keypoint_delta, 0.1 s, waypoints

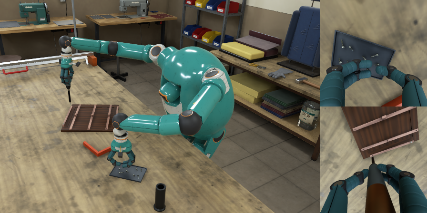R -515 698 1600, -2 100 -4, -22 -4 -97, 19, tips 0 -18 144, 12 16 145, -12 20 145. L -134 858 1037, 0 100 1, -100 0 -1, 7, tips 0 13 129, 12 -11 130, -12 -12 130. Base. Camera 890, 2 47 88, 100 -5 0

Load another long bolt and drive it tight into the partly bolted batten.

R502507497494500486501501514t500527487i500482492m500476490 L500499500504501500495501500t500500500i500500500m500500500 B500500500
